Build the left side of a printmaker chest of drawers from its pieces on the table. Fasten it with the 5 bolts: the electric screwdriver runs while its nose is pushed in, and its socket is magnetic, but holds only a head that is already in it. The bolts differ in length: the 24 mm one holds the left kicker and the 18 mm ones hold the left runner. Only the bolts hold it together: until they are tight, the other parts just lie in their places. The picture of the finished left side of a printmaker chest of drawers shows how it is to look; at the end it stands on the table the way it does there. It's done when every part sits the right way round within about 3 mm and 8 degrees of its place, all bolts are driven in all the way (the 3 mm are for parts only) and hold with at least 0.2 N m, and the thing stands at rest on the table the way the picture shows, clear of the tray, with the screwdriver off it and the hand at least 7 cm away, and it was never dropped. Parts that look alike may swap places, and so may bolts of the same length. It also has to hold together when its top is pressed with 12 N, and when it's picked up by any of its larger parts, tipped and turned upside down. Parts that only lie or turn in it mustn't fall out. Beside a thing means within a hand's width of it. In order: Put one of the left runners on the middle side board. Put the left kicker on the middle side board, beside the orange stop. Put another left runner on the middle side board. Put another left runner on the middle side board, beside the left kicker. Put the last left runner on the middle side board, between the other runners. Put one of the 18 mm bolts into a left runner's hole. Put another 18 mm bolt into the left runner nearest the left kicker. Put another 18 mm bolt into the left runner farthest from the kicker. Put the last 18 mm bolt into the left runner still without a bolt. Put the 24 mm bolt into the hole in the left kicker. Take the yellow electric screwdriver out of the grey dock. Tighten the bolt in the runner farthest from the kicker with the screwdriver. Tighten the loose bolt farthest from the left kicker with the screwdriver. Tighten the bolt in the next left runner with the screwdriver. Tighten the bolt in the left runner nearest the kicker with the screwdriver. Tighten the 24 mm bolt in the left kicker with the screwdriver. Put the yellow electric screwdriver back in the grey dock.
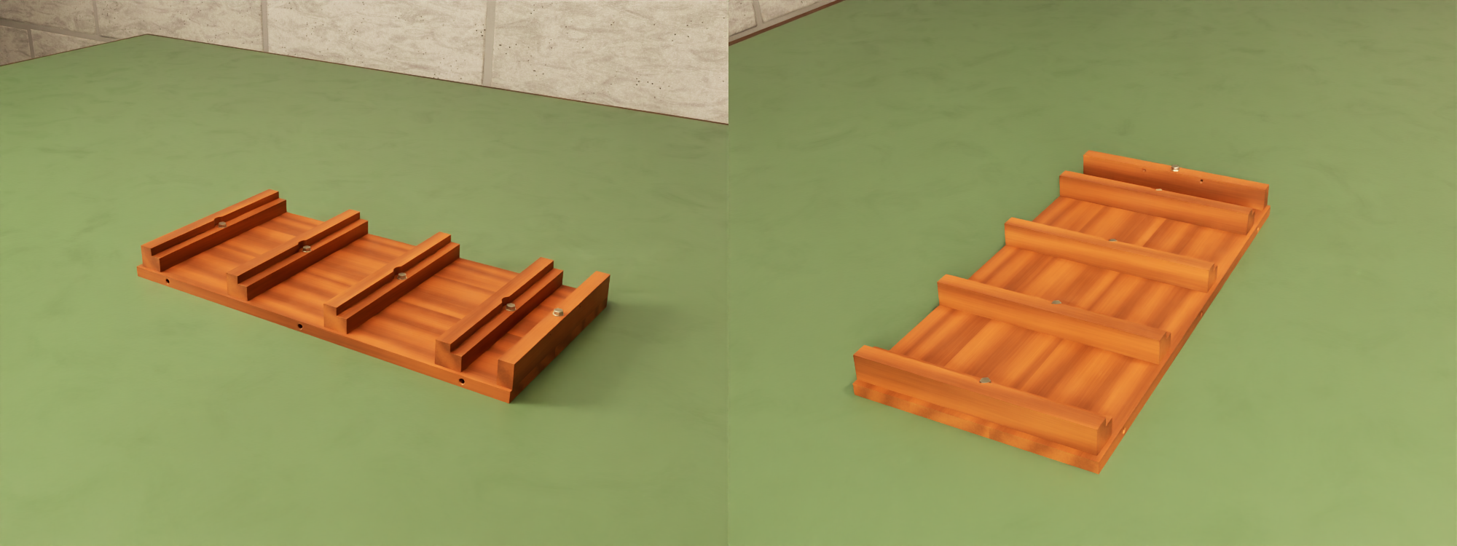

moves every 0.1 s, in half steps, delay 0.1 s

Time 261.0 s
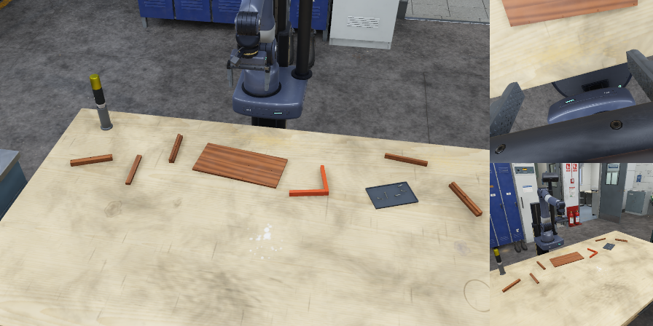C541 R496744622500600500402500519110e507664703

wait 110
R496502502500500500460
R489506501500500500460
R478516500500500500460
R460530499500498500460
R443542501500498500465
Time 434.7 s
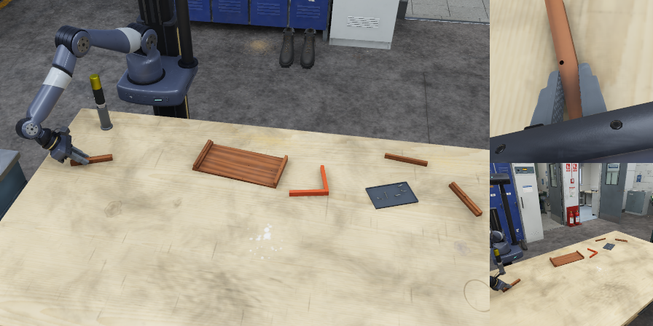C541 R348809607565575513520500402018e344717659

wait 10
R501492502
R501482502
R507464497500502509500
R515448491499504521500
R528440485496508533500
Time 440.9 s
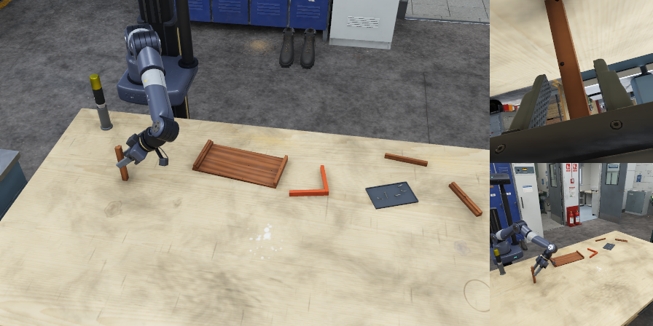C541 R387789584427567514482500402047e408718651

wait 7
R498498501498500496500
R498498501498500492500
R499496503496500482500
R499496503494500474500
R497496504494500468500
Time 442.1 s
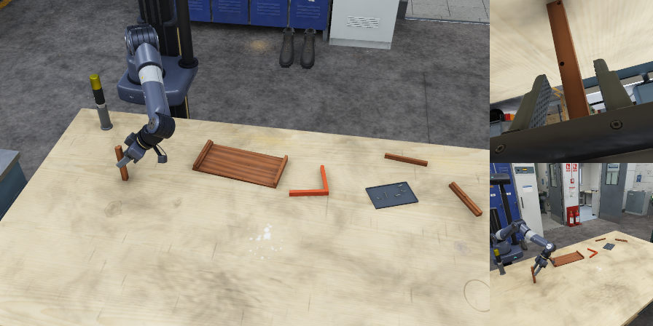C541 R387789584433573512482499402047e407715652

R498500501494500463500
R500498500493500461500
R501498502493500461500
R499498503494500463500
R499498503494500463500
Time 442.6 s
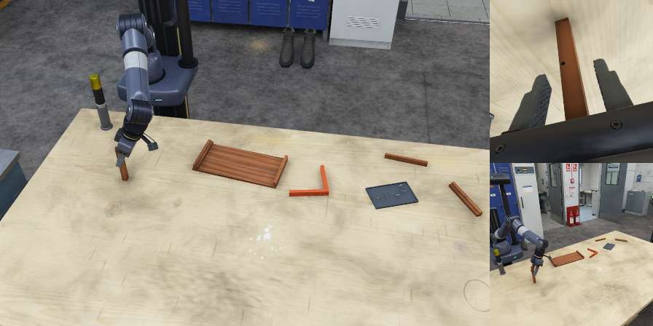C541 R387789584461592507482500402047e398704657

R499498503493500461500
R498496501491500462500
R498498501491500462500
R499498503493500461500
R499498503494500463500
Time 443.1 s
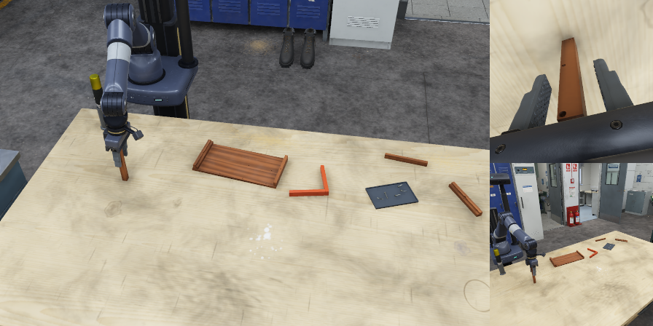C541 R387789584495600500482499402047e388697661

R501498502494500463500
R501498502494500463500
R499496503493500461500
R499498503493500461500
R499498503493500461500
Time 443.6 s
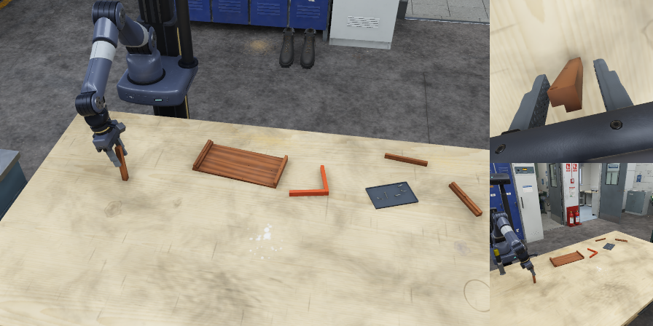C541 R387789584530595494482500402047e379696663

R501498502493500461500
R501498502494500463500
R501498502494500463500
R501498502491500462500
R499500503491500462500
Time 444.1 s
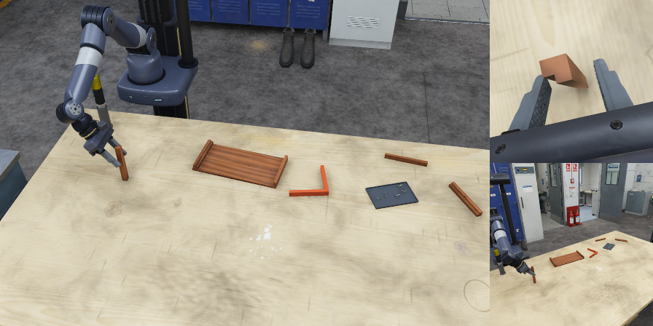C541 R388789584558581489482500402047e369699661

R499498503494500463500
R501498502494500463500
R501498502494500463500
R501498502494500463500
R501498502493500466500
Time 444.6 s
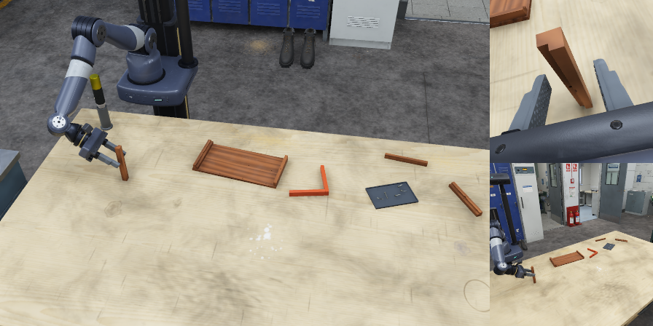C541 R388789584584552485482500402047e361707658

R499498503494500472500
R499498503496500478500
R501498502498500486500
R501498502498500492500
hold
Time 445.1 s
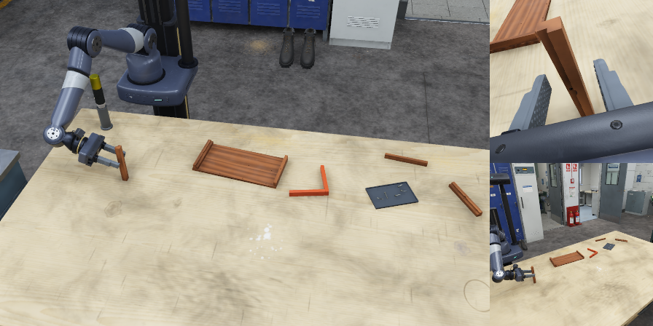C541 R388789584593533483482500402047e356715655

R499500503499500498500
hold
hold
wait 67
R501498502500500500460
R501498502500500500460
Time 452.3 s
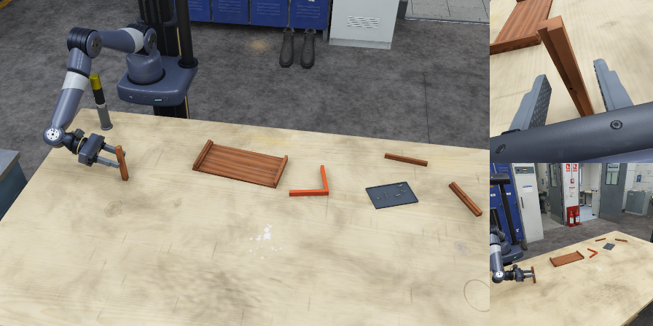C541 R388789584593532483482500402047e356716655

R501498502500500500460
R498498501500500500464
hold
hold
hold
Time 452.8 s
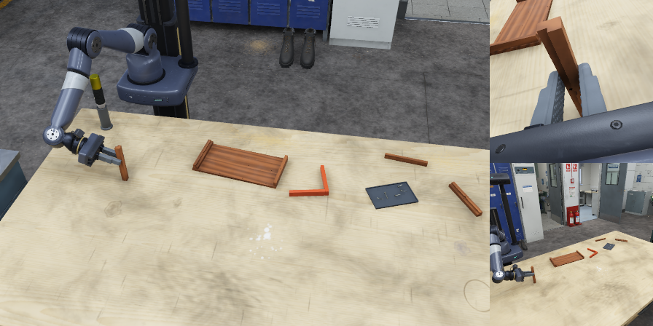C541 R388789584593532483482500402018e356716655

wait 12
R501496502
R501486502
R505474502504498500500
R521464503517496503500
R539464504529496506500
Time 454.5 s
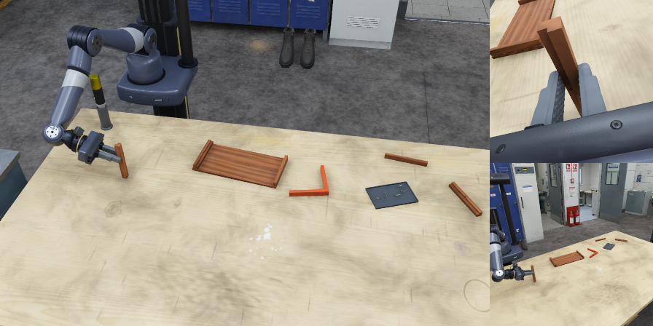C541 R389786584593532485483503402017e356715655

R557476504541494512500
R569490505549496515500
R571498506551498518500
R568498508550500521500
R566496509548504526500
